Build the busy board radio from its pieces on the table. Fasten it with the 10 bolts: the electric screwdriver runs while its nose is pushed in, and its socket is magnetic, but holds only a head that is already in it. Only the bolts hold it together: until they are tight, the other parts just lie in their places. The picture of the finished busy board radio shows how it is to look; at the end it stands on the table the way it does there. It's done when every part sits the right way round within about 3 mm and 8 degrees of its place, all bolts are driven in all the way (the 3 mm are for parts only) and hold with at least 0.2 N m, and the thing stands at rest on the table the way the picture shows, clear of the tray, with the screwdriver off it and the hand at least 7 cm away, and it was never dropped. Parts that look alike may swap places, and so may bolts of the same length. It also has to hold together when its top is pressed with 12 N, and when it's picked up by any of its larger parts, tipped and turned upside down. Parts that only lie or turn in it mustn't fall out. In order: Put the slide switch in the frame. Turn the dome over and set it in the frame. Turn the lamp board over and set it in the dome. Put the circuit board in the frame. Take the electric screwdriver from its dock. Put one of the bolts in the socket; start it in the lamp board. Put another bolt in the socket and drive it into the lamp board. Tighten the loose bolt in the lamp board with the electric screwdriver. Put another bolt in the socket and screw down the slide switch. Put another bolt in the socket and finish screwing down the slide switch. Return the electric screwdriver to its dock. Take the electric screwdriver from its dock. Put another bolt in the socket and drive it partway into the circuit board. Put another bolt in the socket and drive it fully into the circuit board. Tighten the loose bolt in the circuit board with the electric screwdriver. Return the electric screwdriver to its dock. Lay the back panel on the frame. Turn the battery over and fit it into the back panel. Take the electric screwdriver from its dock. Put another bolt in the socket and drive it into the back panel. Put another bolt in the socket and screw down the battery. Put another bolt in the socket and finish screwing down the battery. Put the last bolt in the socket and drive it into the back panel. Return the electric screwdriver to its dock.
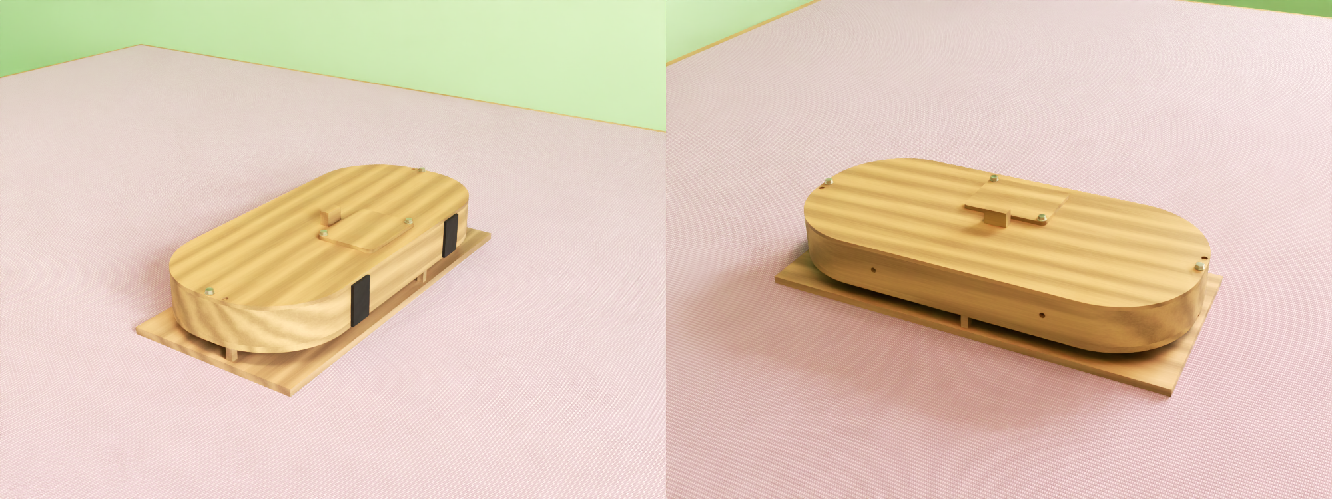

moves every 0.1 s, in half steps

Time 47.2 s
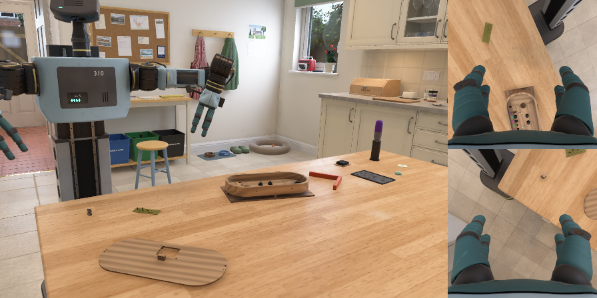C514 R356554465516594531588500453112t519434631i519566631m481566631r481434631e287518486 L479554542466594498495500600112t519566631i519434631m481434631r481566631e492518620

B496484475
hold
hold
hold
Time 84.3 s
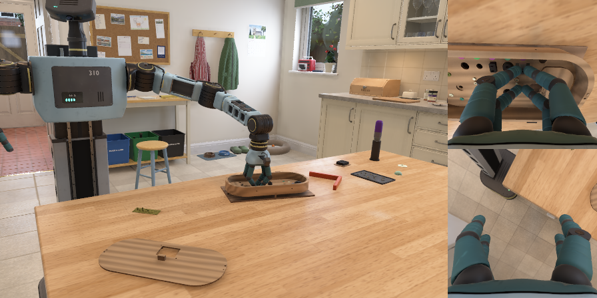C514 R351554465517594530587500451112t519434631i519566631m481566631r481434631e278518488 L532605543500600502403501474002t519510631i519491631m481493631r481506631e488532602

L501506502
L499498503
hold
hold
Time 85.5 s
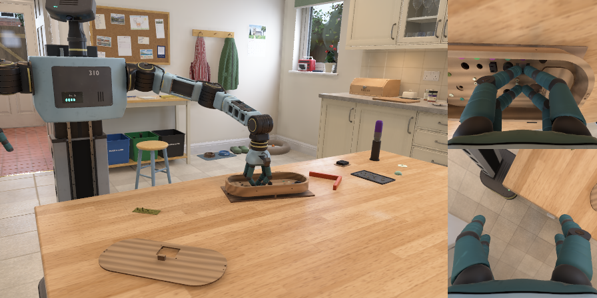C514 R351554465517594530587500451112t519434631i519566631m481566631r481434631e278518488 L532605543500600502403501474002t519510631i519491631m481493631r481506631e488532601

L498500505
L497500506
L495500507
L493500504
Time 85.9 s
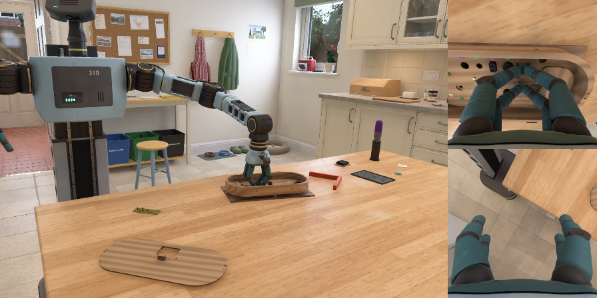C514 R351554465517594530587500451112t519434631i519566631m481566631r481434631e278518488 L532605543500600502403501474002t519509631i519491631m481493631r481506631e488532602

L494500501
L496498497
L499498498
L502498499
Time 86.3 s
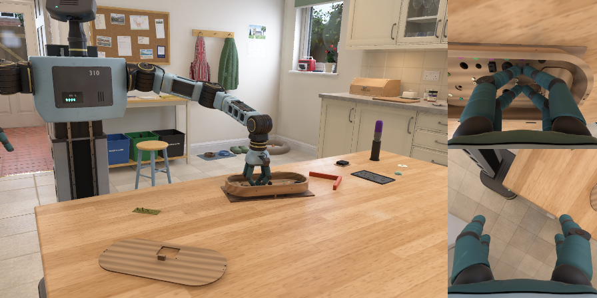C514 R351554465517594530587500451112t519434631i519566631m481566631r481434631e278518488 L532605543500600502404501474002t519509631i519490631m481493631r481506631e488532602

L503500501
L502500503
hold
hold
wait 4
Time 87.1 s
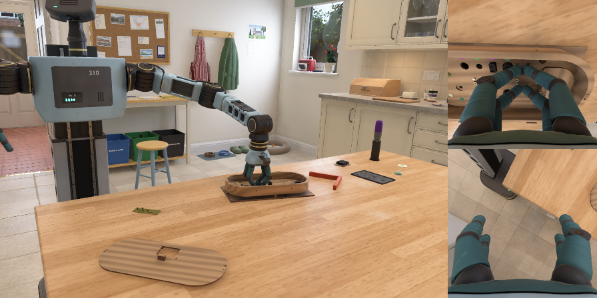C514 R351554465517594530587500451112t519434631i519566631m481566631r481434631e278518488 L532605543500600502403501474002t519509631i519491631m481493631r481507631e488532602

hold
L499502503
L499504503
L499506503
L499508503
L499498503
hold
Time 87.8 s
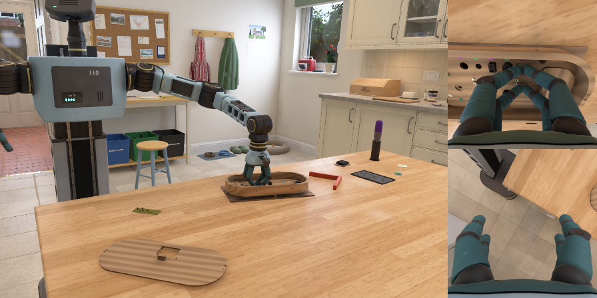C514 R351554465517594530587500451112t519434631i519566631m481566631r481434631e279518488 L532605543500600502403501474002t519509631i519491631m481494630r481507631e488532602

L501498502
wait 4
Lt500499499i500502499m500498500r500500499
Lt500503500i500497500m500494501r500505500
Lt500506500i500493500m500491501r500509500
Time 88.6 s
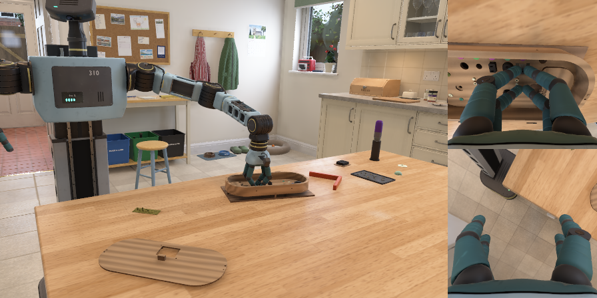C514 R351554465517594530587500451112t519434631i519566631m481566631r481434631e278518488 L532605543500600502403501474002t519510631i519491631m481493630r481507631e488532602

Lt500507500i500492500m500490501
Li500492501m500489502
Lt500502500i500492501m500491501
Li500491502m500497500
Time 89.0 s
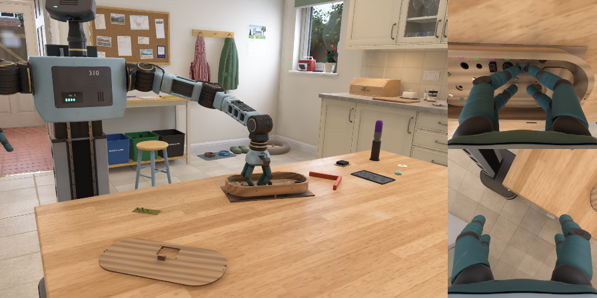C514 R351554465517594530587500451112t519434631i519566631m481566631r481434631e279518488 L532605543500600502403501474012t519516631i519489630m481483631r481516631e488532602

Li500490502m500501500
Li500490503
Li500489503
L502500503i500489503
L502496503i500488503
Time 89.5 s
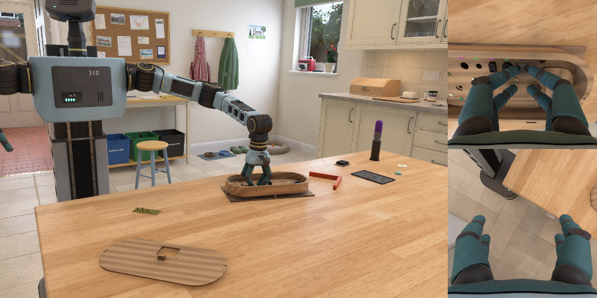C514 R351554465517594530587500451112t519434631i519566631m481566631r481434631e279518488 L532605543500600502403501474013t519516631i519487630m481484631r481516631e488532602

L502480503
L501462502i500488503
L499440503i500491503
L498426501i500498501
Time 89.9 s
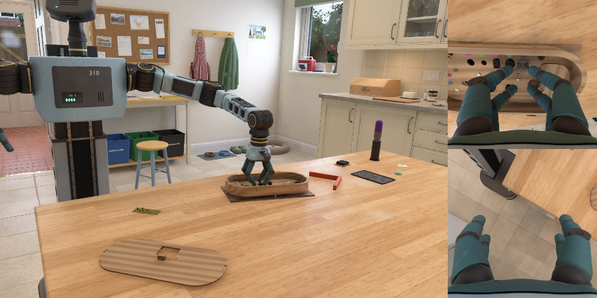C514 R351554465517594530587500451112t519434631i519566631m481566631r481434631e279518488 L532599544500600502403501474024t519516631i519477632m481484631r481516631e489530603

L498430501i500506499
L497448499i500508498
L497470499
hold
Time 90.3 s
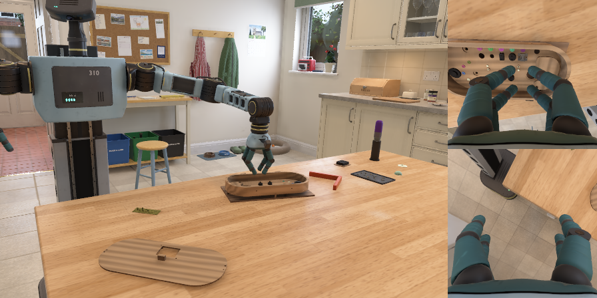C514 R351554465517594530587500451112t519434631i519566631m481566631r481434631e279518488 L532590543500600502403501474018t519516631i519482631m481484631r481516631e489527605

hold
hold
hold
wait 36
B500501500
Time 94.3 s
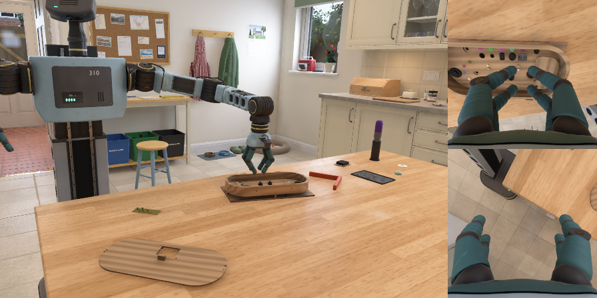C514 R351554465517594530587500451112t519434631i519566631m481566631r481434631e278518488 L532589543500600502403501474017t519516631i519483631m481484631r481516631e489527605

B500508498
B499519496
B498532494
B498544492
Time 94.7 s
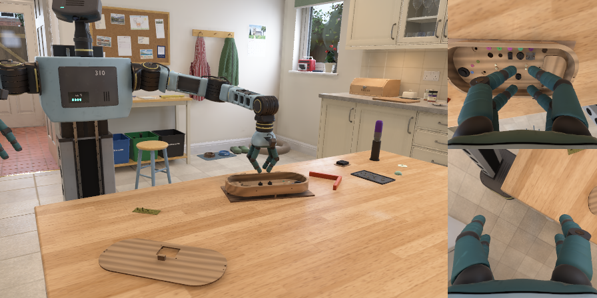C514 R354555468517594530587500450112t519434631i519566631m481566631r481434631e283518492 L537589545501600503403501475017t519516631i519483631m481484631r481516631e495527607

B498553490
B498559488
B498563487
B498565487
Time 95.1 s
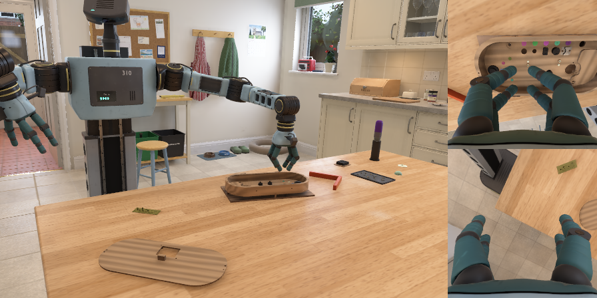C514 R374554484518594529585500447112t519434631i519566631m481566631r481434631e300518508 L559589553500600502402501478017t519516631i519483631m481484631r481516631e516527615

B498563488
B498559489
B498552490
B498544491
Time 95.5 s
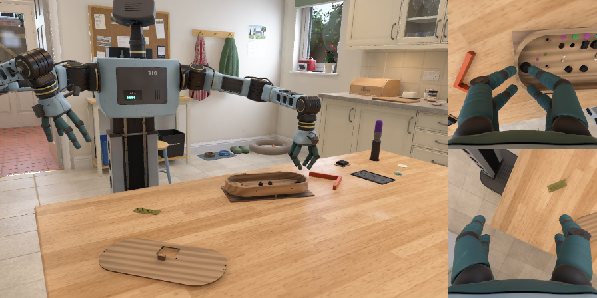C514 R389554495519594529583500445112t519434631i519566631m481566631r481434631e318518523 L576590560500600502402500481017t519516631i519483631m481484631r481516631e537527624

B499533493
B499521496
B499509498
B499508498
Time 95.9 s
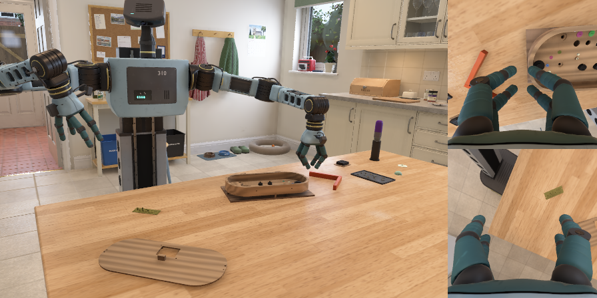C514 R396554500519594528582500443112t519434631i519566631m481566631r481434631e326518529 L584590562500600502402501483017t519516631i519483631m481484631r481516631e546527627

B498517496
B496530494
B495542492
B494552490
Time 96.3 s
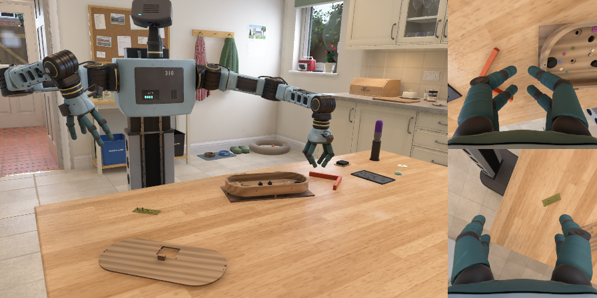C514 R405554507520594528581500442112t519434631i519566631m481566631r481434631e333518536 L593589566501600502401501484017t519516631i519483631m481484631r481516631e555527630

B493559488
B492563487
B492564487
B492563487
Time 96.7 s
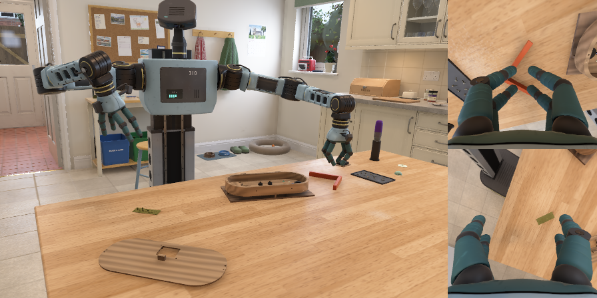C514 R423554522521594527579500439112t519434631i519566631m481566631r481434631e352518553 L614589573501600502401501488017t519516631i519483631m481484631r481516631e577527639

B493559487
B494553489
B495545491
B495534493
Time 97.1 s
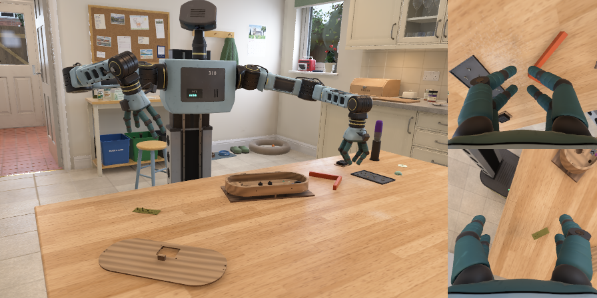C514 R437554532521594527577500437112t519434631i519566631m481566631r481434631e369518567 L629590578500600502400500491017t519516631i519483631m481484631r481516631e597527646

B497522495
B499510498
B499508499
B496516497
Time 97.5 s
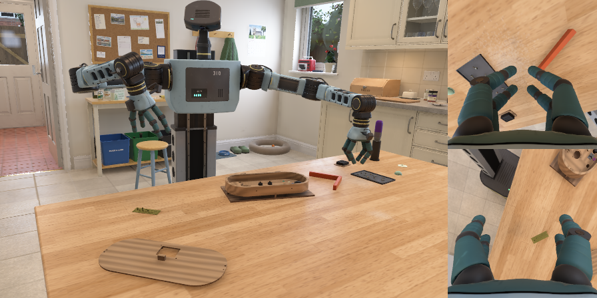C514 R441554535522594527577500436112t519434631i519566631m481566631r481434631e374518571 L633589580501600502400501492017t519516631i519483631m481484631r481516631e602527648

B494529494
B492541492
B490550490
B488558489
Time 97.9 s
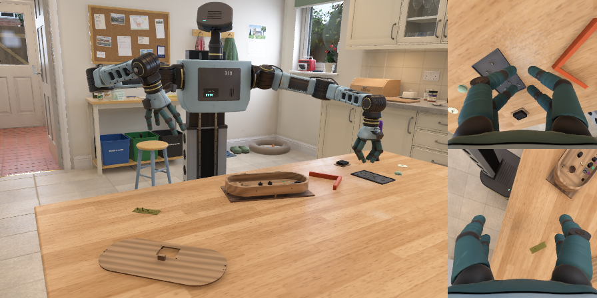C514 R452554545523594526575500434112t519434631i519566631m481566631r481434631e386517582 L645589585501600502400501494017t519516631i519483631m481484631r481516631e615527654

B487562488
B487564487
B487563487
B488560488
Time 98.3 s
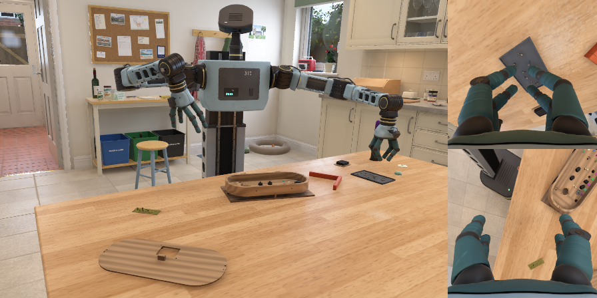C514 R473554561524594525573500431112t519434631i519566631m481566631r481434631e405518599 L668589593501600502400501498017t519516631i519483631m481484631r481516631e638527662

B489554490
B491546492
B492535493
B495523495
